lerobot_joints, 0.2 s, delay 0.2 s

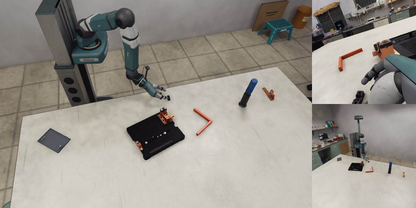R joints 36 57 128 -72 71, 511 -280 38, 87 8 -49, 9 -100 0, 30, tips 15 15 125, 16 78 126, 6 43 74. Torso joints 606. Base. Camera 395 -1209 1047, 4 64 -76, 100 -6 0
{"j1.pos": 35.8, "j2.pos": 56.8, "j3.pos": 127.9, "j4.pos": -71.8, "j5.pos": 71.3, "grip.pos": 32, "thumb_x.pos": 15.2, "thumb_y.pos": 15.3, "thumb_z.pos": 124.6, "index_x.pos": 15.5, "index_y.pos": 77.9, "index_z.pos": 125.7, "middle_x.pos": 6.4, "middle_y.pos": 43.4, "middle_z.pos": 74.1, "t1.pos": 605.9, "forward.pos": 0.0, "left.pos": 0.0, "turn_left.pos": 0.0}

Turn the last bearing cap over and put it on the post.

{"j1.pos": 35.3, "j2.pos": 60.7, "j3.pos": 122.8, "j4.pos": -71.3, "j5.pos": 72.0, "grip.pos": 32, "thumb_x.pos": 15.2, "thumb_y.pos": 15.2, "thumb_z.pos": 124.6, "index_x.pos": 15.6, "index_y.pos": 78.1, "index_z.pos": 125.7, "middle_x.pos": 6.4, "middle_y.pos": 43.4, "middle_z.pos": 74.2, "t1.pos": 605.9, "forward.pos": -0.1, "left.pos": 0.0, "turn_left.pos": 0.0}
